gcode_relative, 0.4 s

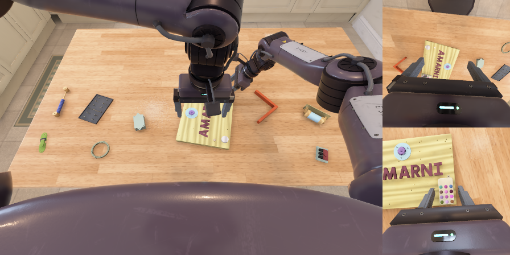R 657 -170 62, 9 50 -86, 98 -17 0, 58. L 374 -30 292, 0 0 -100, 0 100 0, 110. Base. Head 0 62. Camera 121 -1 685, 46 0 -89, 0 -100 0

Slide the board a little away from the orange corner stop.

T1 G91 G1 X-0.1 Y6.5 Z-23.5
